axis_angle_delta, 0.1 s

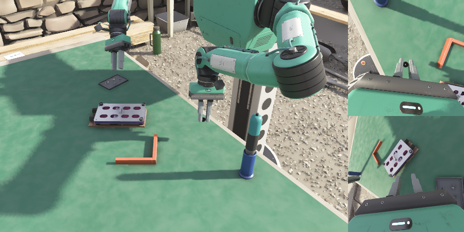R 477 -225 894, 39 57 -72, 38 -81 -44, 30. L 372 208 852, 20 20 -96, 88 -48 9, 15. Base. Camera 975 887 1527, -46 -66 -59, -82 57 0

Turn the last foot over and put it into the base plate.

right position: 0.4 4.8 0.6; rotation: 0.61 0.49 -0.62 16.0
left position: 2.2 -0.1 1.2; rotation: -0.80 0.38 0.47 16.1; gripper: 0.9
base: 0.0 0.0 0.0
